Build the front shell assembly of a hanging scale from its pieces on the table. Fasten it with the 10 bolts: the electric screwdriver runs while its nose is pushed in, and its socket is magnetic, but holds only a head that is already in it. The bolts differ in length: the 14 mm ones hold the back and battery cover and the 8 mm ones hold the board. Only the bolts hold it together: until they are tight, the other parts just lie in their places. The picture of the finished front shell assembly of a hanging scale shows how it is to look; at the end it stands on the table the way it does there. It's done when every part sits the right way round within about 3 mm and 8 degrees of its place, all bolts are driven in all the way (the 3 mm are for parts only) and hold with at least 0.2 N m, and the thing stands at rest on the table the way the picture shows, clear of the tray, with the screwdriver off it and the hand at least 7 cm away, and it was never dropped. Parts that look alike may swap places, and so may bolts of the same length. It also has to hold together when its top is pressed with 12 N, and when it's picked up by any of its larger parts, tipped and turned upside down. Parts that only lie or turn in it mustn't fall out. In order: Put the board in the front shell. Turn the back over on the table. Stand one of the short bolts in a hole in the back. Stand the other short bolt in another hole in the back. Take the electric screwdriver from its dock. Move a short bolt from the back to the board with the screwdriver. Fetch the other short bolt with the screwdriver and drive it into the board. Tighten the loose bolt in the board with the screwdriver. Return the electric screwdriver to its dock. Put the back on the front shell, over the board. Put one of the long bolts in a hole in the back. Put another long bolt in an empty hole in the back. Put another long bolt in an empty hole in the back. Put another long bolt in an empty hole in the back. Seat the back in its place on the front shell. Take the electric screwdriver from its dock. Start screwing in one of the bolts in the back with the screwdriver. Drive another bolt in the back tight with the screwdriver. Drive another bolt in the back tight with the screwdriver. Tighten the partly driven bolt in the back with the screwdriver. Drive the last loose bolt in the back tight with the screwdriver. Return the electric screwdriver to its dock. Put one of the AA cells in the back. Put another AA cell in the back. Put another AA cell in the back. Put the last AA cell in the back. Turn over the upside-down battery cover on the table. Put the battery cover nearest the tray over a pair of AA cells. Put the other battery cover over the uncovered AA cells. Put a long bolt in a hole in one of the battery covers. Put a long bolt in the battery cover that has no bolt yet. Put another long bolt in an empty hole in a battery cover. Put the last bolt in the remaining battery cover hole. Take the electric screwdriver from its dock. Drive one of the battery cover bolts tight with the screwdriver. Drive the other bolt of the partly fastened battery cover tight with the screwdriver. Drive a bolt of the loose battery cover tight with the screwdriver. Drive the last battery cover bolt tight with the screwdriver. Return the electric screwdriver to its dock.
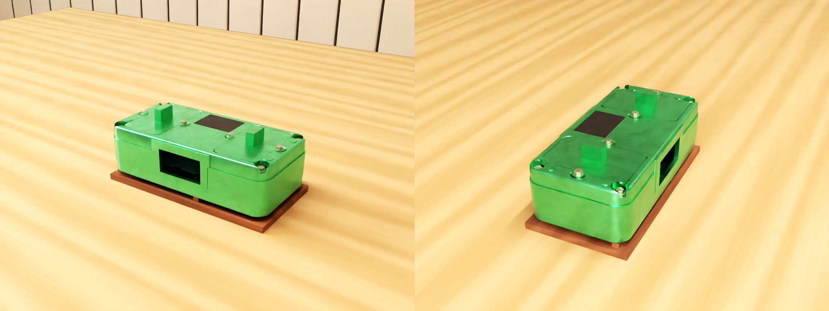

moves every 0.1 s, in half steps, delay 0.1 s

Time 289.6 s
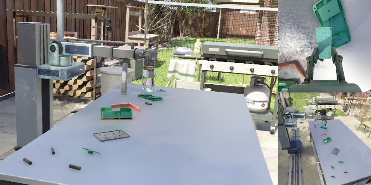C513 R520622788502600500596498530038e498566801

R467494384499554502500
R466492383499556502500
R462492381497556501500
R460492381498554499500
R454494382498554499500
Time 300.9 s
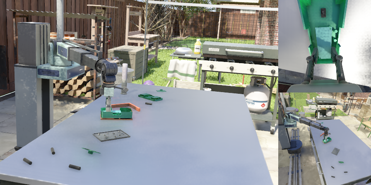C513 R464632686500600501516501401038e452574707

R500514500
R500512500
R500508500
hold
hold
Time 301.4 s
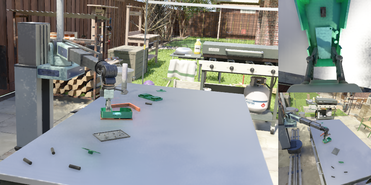C513 R464634686500600500515500401038e452576707

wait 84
R500498500
R500496500
R501496498
R501498498
R501502498
R500504500
hold
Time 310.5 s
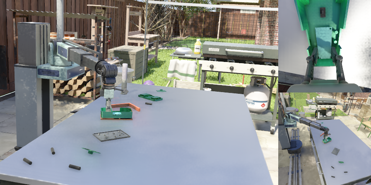C513 R464634686500600501515501401038e452576707

hold
R500502500
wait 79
R500502500500500500515
R500502500500500500506
hold
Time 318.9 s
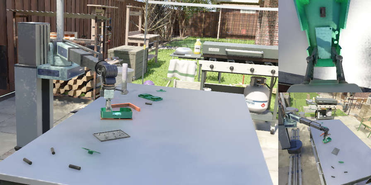C513 R464634686500600500515500401041e453577707

hold
hold
hold
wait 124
R500496500
R500490500
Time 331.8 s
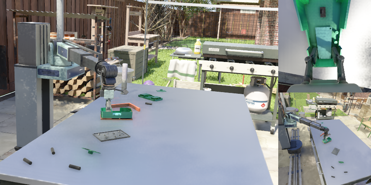C513 R464634686500600500515500401044e453577707

R500478500
R500464500
R500452500
R500442500
R500444500
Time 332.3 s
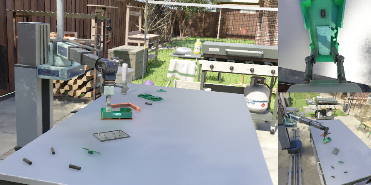C513 R464628686500600500516500401044e453572707

R500452500
R500466500
R501478498
R500488500
hold
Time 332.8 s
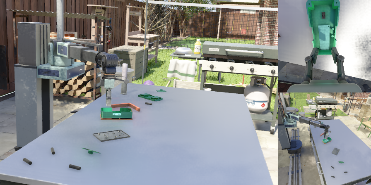C513 R465620686500600500516500401044e453564707

hold
hold
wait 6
B500498500
B500490500
B500479500
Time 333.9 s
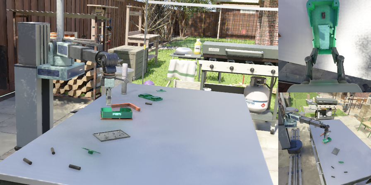C513 R464619686500600500516500401044e452563707

B500468500
B500459500
B500450500
B500443500
B499437500
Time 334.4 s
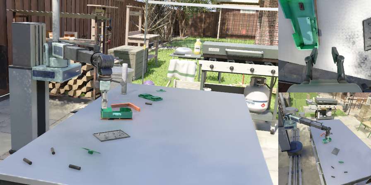C513 R460619666500600500516500401044e449563690

B499434501
B500432501
B500431500
B500433500
B500437500
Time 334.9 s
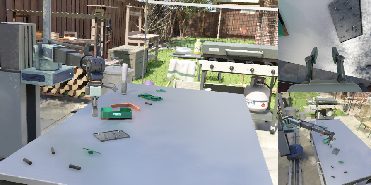C513 R452619631500600500516500401044e441563656

B500442500
B500448500
B499457500
B499467500
B500477500
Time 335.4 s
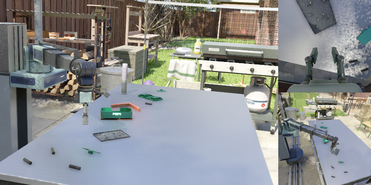C513 R446620604500600501516501401044e435563627

B501487500
hold
hold
hold
hold
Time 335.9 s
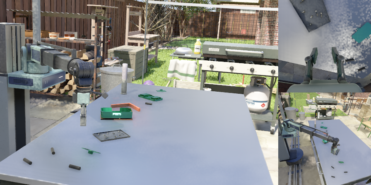C513 R446619600500600500516500401044e434563620

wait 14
R500498500
R502492504500498500500
R505488511500492500540
R510486524499482502540
R518488538499470502540
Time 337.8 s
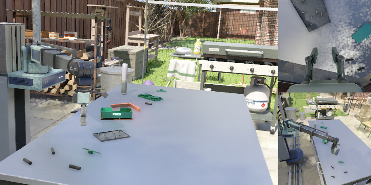C513 R446618600500600500517500401044e434562621

R527492557499456504540
R536496572499444504500
R541500586497432505500
R544502595497424505500
R547502602497420505500
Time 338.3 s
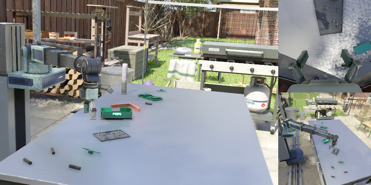C513 R451617612497600499547500412096e440561633

R549502603495420504500
R549504603495420504500
R547504602493420503500
R548506600493418503500
R550506601493418503500
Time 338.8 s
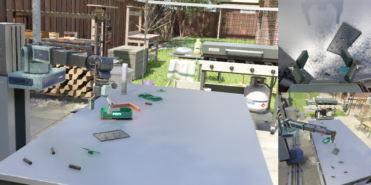C513 R461618633496600492588499453096e448562656

R550506601494418501500
R550504601494420501500
R549504603493420500500
R550506604494420498500
R550506604494418498500
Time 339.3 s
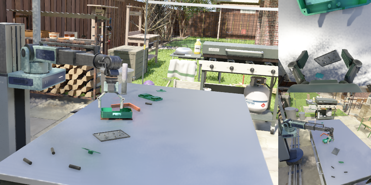C513 R472619655502599485599500510096e453563680

R549506603495418497500
R549506603495418497500
R550506604496420495500
R552506602496420495500
R552506602497420493500
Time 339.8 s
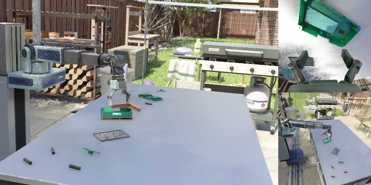C513 R482620677512598485577500564096e455565700

R550506604497418493500
R549506606497418493500
R549506606497418493500
R549506606500420493500
R548506605500420493500
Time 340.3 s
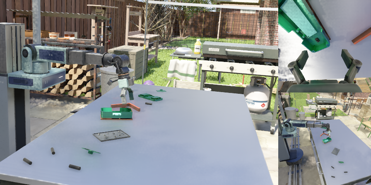C513 R492621699524597492528501596096e458566716

R549508606503418492500
R549508606503418492500
R549508606503418492500
R549506606503420492500
R549506606504420493500
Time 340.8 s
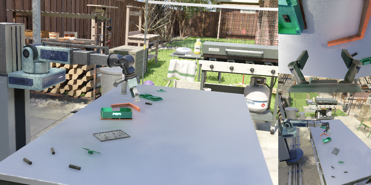C513 R502623721528596508470501595096e464568727

R549506606504418493500
R548508605505418496500
R547508606505418496500
R547506606507418497500
R547506606507420497500
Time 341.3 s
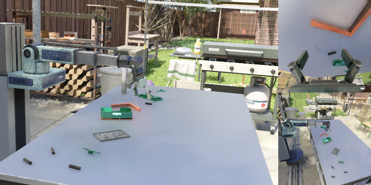C513 R512624744522594525422502562096e477570738

R546506603508420498500
R547506606508420498500
R548506605508418498500
R546506603508418498500
R546508603507420500500
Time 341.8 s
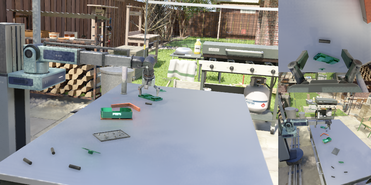C513 R521625766504593537400501508096e496572750

R544508602508420503500
R543506597508424503500
R539504585506432502500
R532504570505442503500
R525504556503454502500
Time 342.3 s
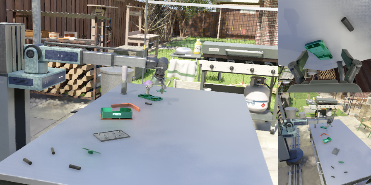C513 R531627787482591537412501453096e517575768

R519502544503466502500
R513502531502476501500
R510500521502484501500
R505502513500490500500
R504502508500494500500
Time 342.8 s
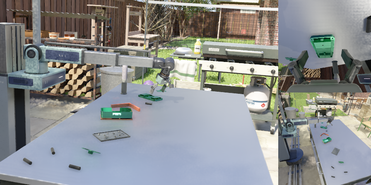C513 R534628796471590533426501432096e527575779

hold
hold
hold
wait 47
R500504500
R500512500
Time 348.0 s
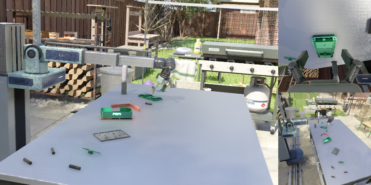C513 R535628797471590532428501430096e528576780

R500522500500498500500
R500532500
R502536501502498501500
R502534501
R502528501
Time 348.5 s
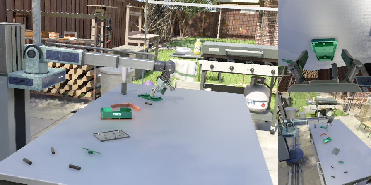C513 R535633797470590532429501430096e528580780

R500524500
R500520500
R500516500
R500510500
hold
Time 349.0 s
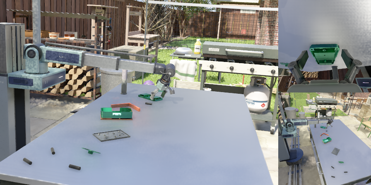C513 R535638797470590532429501430096e528585780

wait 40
R500500500500500500460
R500500500500500500460
R500500500500500500460
R500500500500500500460
R500502500500500500490
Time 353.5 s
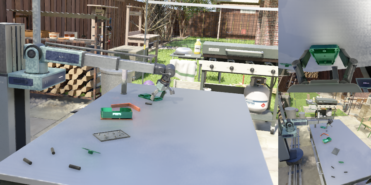C513 R535638797470590532429501430083e528585780

R500502500500500500490
R500502500500500500490
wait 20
R500498500
R500492500
R498484499
R499474502
R499468502500502500500
R499462502501506503500
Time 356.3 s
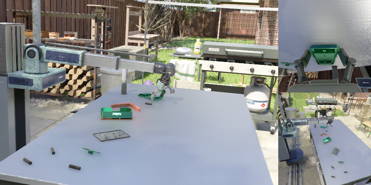C513 R535636797470590532429501430083e528583780

R497460505501512506500
R496462507502518508500
R495466511499526512500
R494472513500534514500
R494476515500540517500
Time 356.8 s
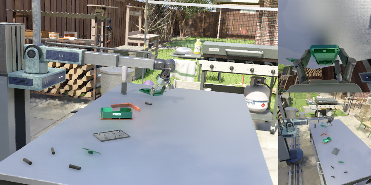C513 R534629798470589535423499437083e527577780

R492480516501542520500
R493482517501544520500
R493484517500544522500
R493486517500544522500
R492486516502542523500
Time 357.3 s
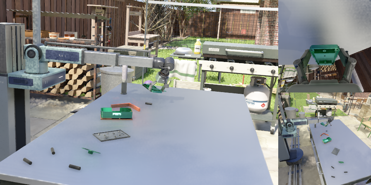C513 R533624802471585544408487463083e526575778

R493486514502540523500
R493486514500540524500
R493486514500540524500
R492486516501540527500
R493486514501540527500
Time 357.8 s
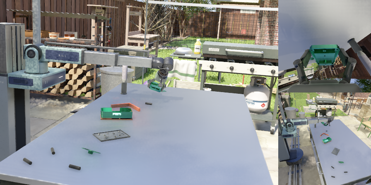C513 R531622805471580553405471492083e524575776

R494488515501540527500
R495488514501540527500
R494486513503538528500
R494486513501538530500
R493486514503536531500
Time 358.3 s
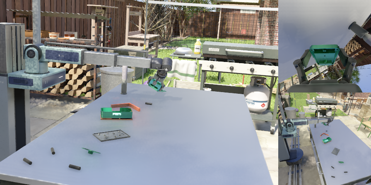C513 R530619808472574561414452519083e522576775

R493486514501536530500
R494484513503536531500
R495484511502536533500
R493484510502534533500
R493484510502534533500
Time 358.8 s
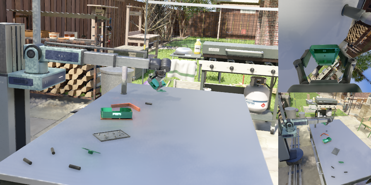C513 R529616811474567569435434539083e520577773

R492484512504532534500
R495484511503532536500
R495484511503532536500
R495484511503530536500
R493484510504530537500
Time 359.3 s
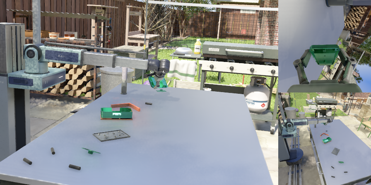C513 R528613813475560576465421550083e518578772

R496482509503530538500
R496482509503528538500
R494482508503528538500
R494482508503526538500
R494482508505526539500
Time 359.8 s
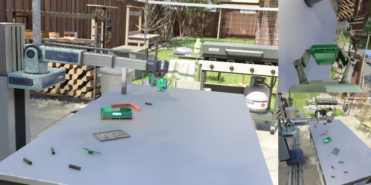C513 R527609815477552582500415553083e516579771

R496482507505526539500
R496482507504526541500
R495482504504524541500
R495482504504522541500
R495484504505522542500
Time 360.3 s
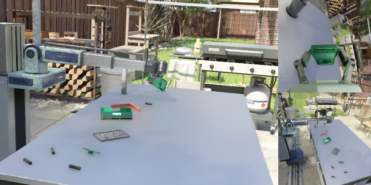C513 R526606817479543588535419548083e514580769

R495482504505522542500
R495484504505520542500
R495482504505520542500
R497484505504518544500
R496484502506518545500
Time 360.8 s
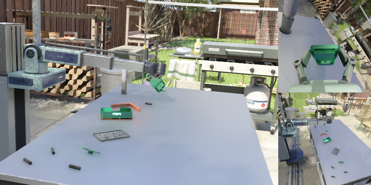C513 R525602818480534592565434538083e512582768

R496484502506516545500
R497484501506516545500
R497484501506516545500
R496486499506514545500
R496488499506514545500
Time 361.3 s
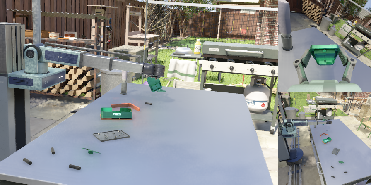C513 R524599818482524595587458527083e510584766

R496490499506512545500
R496494499507510543500
R497500498506510538500
R497510498505508532500
R498518499505506525500
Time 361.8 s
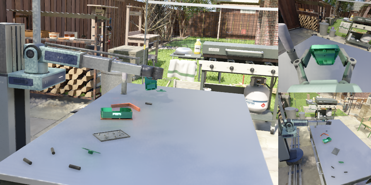C513 R523598818484514598598487518083e508587765

R498528499503504517500
R500532500502502511500
R500530500
R500524500
R500518500
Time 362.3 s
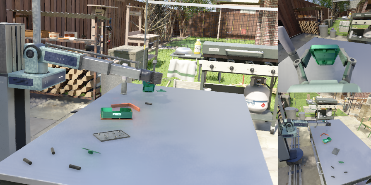C513 R523603818486510598599500515083e507594765

R498512499
hold
hold
hold
hold
hold
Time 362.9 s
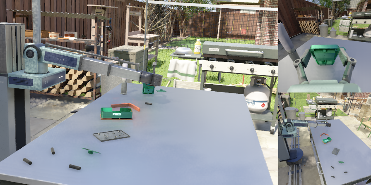C513 R523606818485511598599500515083e507596765

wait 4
R500502500
R501506498498500499500
R502510494494500498500
R503510485487500498500
R503510473479500498500
R505512465472500495500
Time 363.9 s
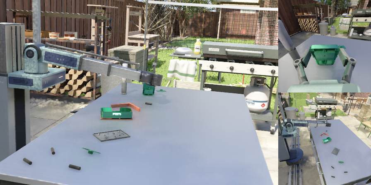C513 R523607816486515598599500515083e507596764

R506518458465500495500
R506522458461500493500
R506524458458500494500
R508526460458500494500
R507528461458500494500
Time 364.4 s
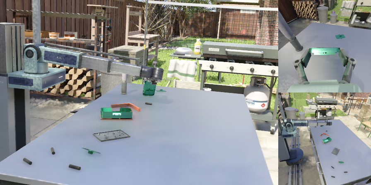C513 R524611808487540591599500515083e508587760

R507530464458500494500
R506530466457500493500
R507532468457500493500
R506534470457500493500
R505536475458500494500
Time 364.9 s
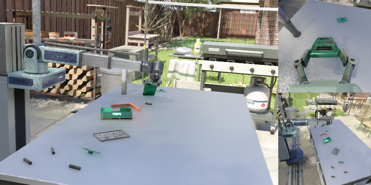C513 R526617800489565575599499515083e508579760

R504536476458500494500
R503538481458500494500
R502540482457500493500
R502542487457500493500
R502540489460500492500
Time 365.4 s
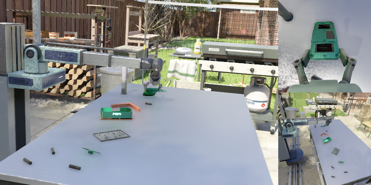C513 R527625795493585552599499515083e507576767

R500538493463500494500
R502534494467500495500
R501528498472500495500
R500524500481500497500
R500520500487500498500
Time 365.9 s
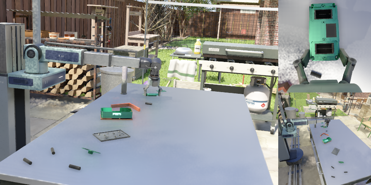C513 R527632793496595530599499516083e505577776

R499518502
R498514503
R498508503498500499500
hold
hold
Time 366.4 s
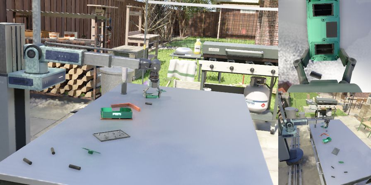C513 R527635793497597526599499516083e504579779

R501502503
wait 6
R499502502
R499504502
R499506502
R501506503
R501508503
